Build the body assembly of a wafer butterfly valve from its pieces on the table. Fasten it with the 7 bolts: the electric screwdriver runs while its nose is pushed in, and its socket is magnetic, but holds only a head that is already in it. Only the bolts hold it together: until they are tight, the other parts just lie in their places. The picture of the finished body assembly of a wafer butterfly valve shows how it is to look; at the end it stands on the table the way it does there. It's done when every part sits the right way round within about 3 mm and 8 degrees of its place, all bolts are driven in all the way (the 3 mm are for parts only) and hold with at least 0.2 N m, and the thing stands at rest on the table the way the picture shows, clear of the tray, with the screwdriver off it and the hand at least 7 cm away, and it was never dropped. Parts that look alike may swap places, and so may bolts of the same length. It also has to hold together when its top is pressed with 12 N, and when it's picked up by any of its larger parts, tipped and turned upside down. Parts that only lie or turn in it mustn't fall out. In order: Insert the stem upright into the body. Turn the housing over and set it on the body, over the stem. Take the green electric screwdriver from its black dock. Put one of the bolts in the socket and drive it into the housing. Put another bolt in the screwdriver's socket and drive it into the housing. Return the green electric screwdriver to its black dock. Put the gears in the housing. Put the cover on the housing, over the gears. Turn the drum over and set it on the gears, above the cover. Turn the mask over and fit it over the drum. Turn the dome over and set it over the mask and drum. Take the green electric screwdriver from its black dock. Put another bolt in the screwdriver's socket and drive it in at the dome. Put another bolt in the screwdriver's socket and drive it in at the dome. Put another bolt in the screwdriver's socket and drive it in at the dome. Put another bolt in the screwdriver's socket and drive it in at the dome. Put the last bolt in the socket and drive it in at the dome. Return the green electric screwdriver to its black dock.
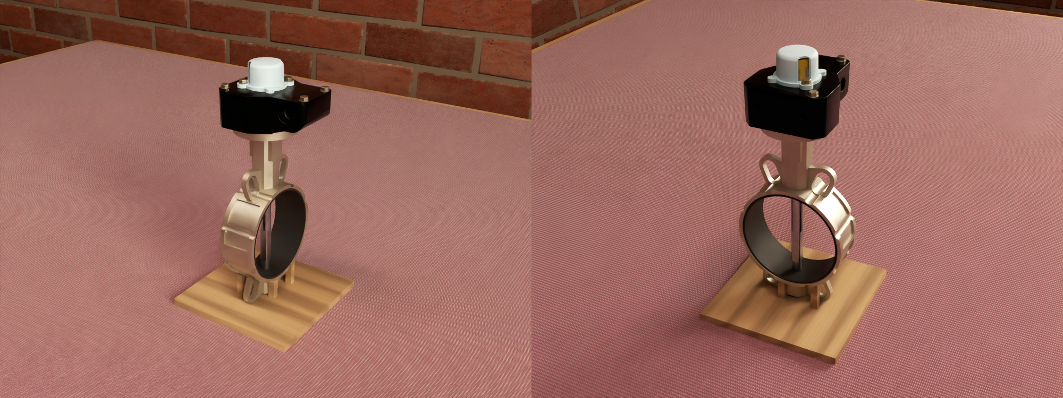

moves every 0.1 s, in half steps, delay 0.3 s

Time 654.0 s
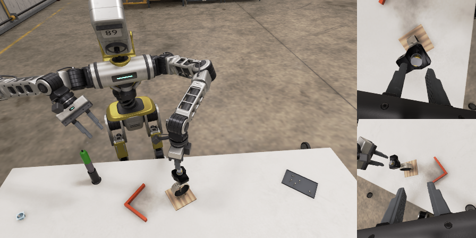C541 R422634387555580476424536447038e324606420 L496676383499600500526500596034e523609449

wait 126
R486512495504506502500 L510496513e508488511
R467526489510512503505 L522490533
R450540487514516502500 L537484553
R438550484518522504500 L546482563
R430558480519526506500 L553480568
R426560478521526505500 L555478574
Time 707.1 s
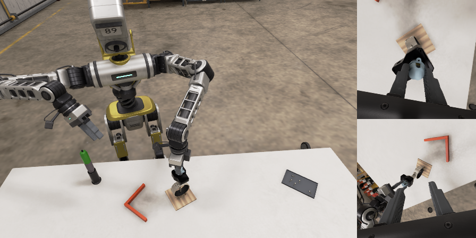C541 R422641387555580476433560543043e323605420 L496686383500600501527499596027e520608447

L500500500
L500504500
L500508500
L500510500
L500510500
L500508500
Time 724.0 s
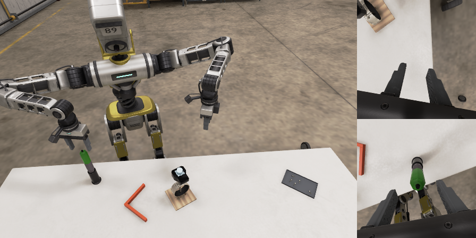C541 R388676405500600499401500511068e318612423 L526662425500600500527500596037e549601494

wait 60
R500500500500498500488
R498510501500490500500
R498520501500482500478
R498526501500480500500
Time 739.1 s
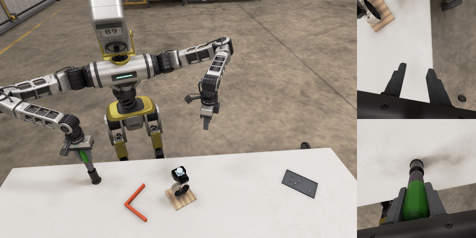C541 R387693405500600499400500493030e320618420 L526662425499600500527500596037e548602494

R500420500
R500424500e498474507
R502436499
R502456499
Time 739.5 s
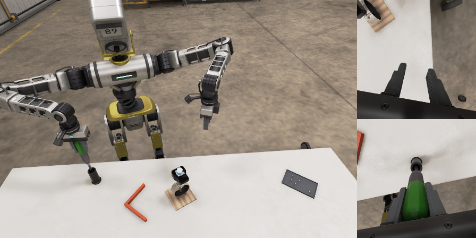C541 R387677405500600499400500494030e318615423 L526662425499600500527500596037e548602494

R500480500
hold
hold
R500498500
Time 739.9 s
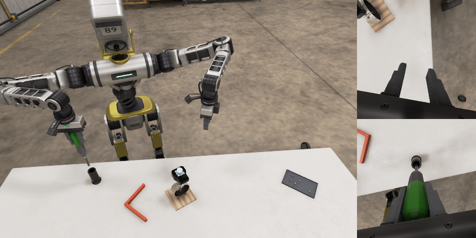C541 R387665405500600499400500494030e318611424 L526663425499600500527500596037e549601494

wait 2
B500500501
R503498498 L504500505 B500500506
R509498496500498500500 L508500511500498500500 B500500514
R516498495500494500500 L514500519500494500500 B500500523
R524498495500494500500 L516500525500494500500 B500500530
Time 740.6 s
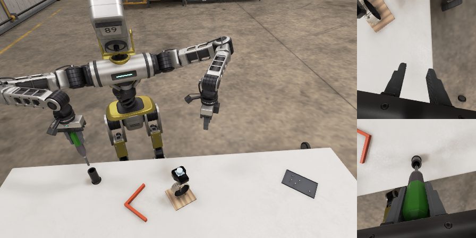C541 R387665405500600499400500493030e318611424 L527662425499600500527500596037e549601494

R525496494500494500500 L515500526500494500500 B500500537
R524496495499494498500 L513500525500492500500 B500500543
R522498496499494498500 L513500525500494500500 B500500550
R520498497500494500500 L512500526500494500500 B500500556
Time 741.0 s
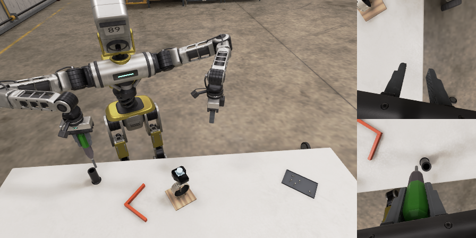C541 R399665402500600499402500482030e326609415 L535662438500600500516500599037e550603506

R520498497500494500500 L509500526500494500500 B500500562
R520498500500494500500 L508500524500494500500 B500500567
R517498502500494500500 L505500521 B500500571
R514498502 L504502519501496502500 B500500574
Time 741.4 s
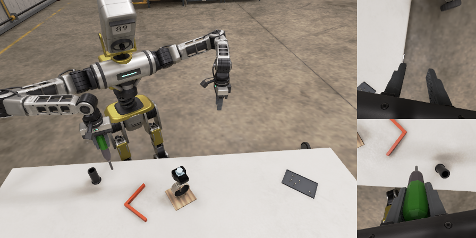C541 R423665399500600499409500459030e351607395 L546662466500600499492501600037e546607539

R511498502500496500500 L502500516501496502500 B500500577
R510496503 L501500514500496500500 B500500580
R510496503499498498500 L500500513 B500500582
R508498504499498498500 L499500508 B500500582
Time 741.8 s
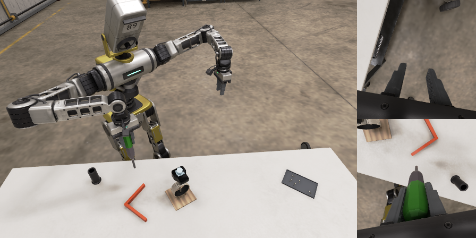C541 R449665402500600499422500437030e380606381 L551662500499600500466500594037e533609569

L499498506 B500500582
B500500581
L500500500 B500500579
R496496498 L501500494 B500500577
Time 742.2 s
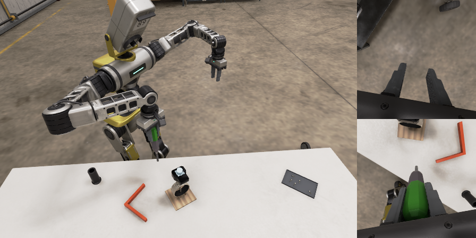C541 R474665413501600499442500419030e414606374 L547662534500600499443501582037e511611597

R495498496500502500500 L502500493 B500500574
R494498495 L504500492 B500500570
R492498493500502500500 L506500488500502500500 B500500566
R490498490500504500500 L506500485500504500500 B500500561
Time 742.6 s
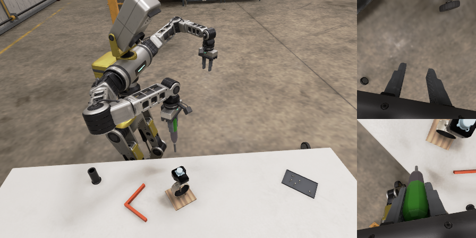C541 R493665427501600500462500407030e443606375 L536662562500600499425500566037e486610614

R489498488500504500500 L508500484500506500500 B500500556
R490498487500504500500 L512500483500506500500 B500500550
R489498486500506500500 L514500482500504500500 B500500543
R488498484500506500500 L517500480500506500500 B500500536
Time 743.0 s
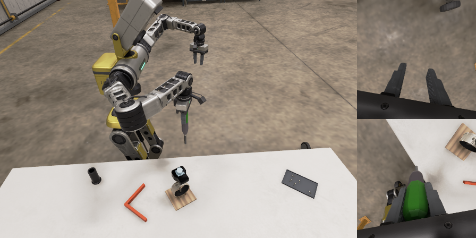C541 R503665439501600500476500403030e460607379 L526662578500600499416500554037e470609621

R487498482500506500500 L516498478502506499500 B500500528
R487498480500506500500 L518500477500506500500 B500500521
R487498480500506500500e475502486 L521500477500506500500 B500500513
R487498480500508500500 L521500477500508500500e525482484 B500500506
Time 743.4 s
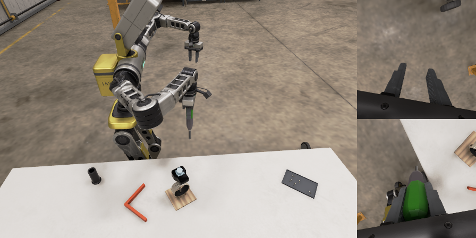C541 R508665446501600500485500401030e474609383 L518662586500600499412500547037e457606625

R486496481500508500500 L519500479500508500500 B504500501
R488498484 L514498482 B511500499
R496500491500502500500 L510500490500502500500 B520500500
L508502497500502500500 B529500500
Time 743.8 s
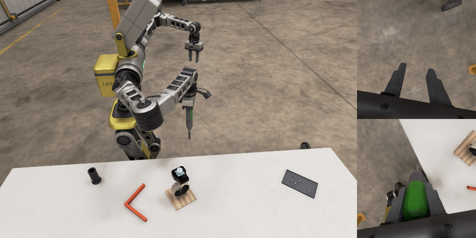C541 R507665444501600500482500402030e472610381 L521662584500600499413500549037e460602622

B537500500
B544500500
B550500500
B555500500
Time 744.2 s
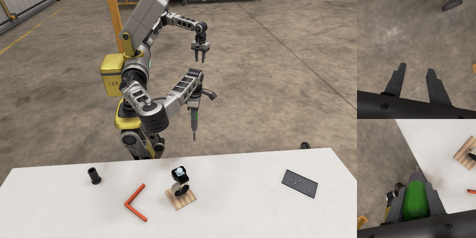C541 R516665443502600500481500402030e477611380 L532662583500600499414501551037e469602622

B560500500
B564500500
B567500500
B568500500
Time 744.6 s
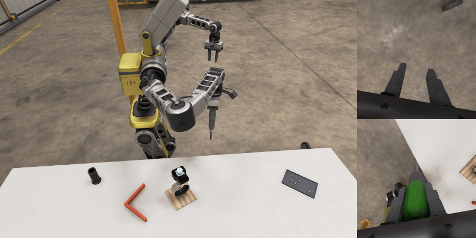C541 R539665445501600500481500402030e499611382 L555662584500600499414501551037e491602623

B569500500
B569500500
B567500500
B564500500
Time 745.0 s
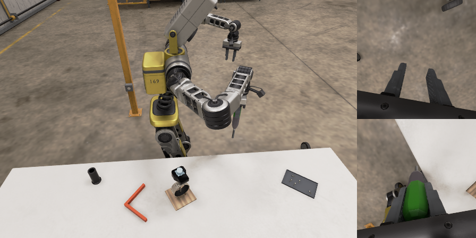C541 R572665447501600500481500402030e536611384 L588662587500600499414500551037e528602626

B560500499
B555500499
L499500498 B550500500
B544500500
